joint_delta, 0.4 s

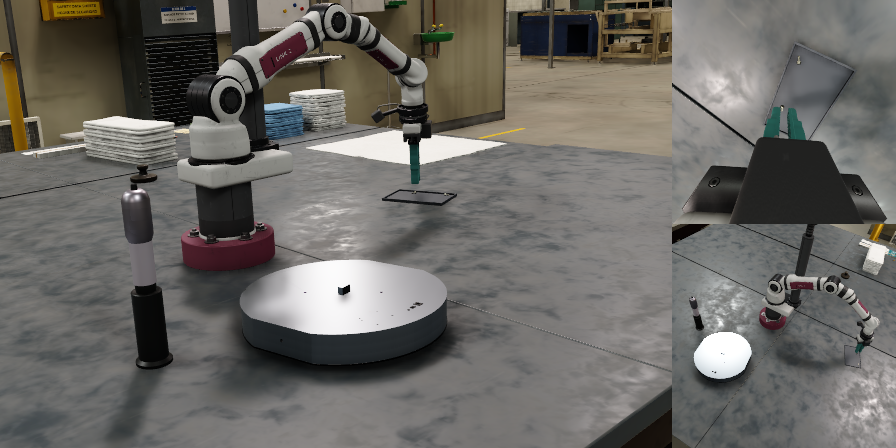R joints -93 61 61 -11 60 38, -48 558 45, -7 11 -99, 58 -80 -13, 10. Camera 1169 -741 435, -73 63 -27, 66 75 -5

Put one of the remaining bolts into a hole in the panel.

R497528487518474485500
